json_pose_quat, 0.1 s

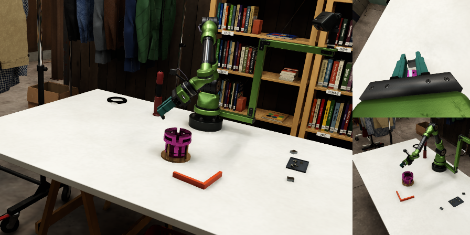R 440 -26 184, 34 -63 -70, -88 -48 1, 25. Camera 1676 620 633, -86 -40 -32, -45 89 9
{"arm": {"position": [0.440, -0.026, 0.184], "rotation": [0.200, 0.796, -0.468, 0.329], "gripper": 0.025}}

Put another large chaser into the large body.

{"arm": {"position": [0.415, 0.006, 0.179], "rotation": [0.260, 0.740, -0.455, 0.421], "gripper": 0.001}}
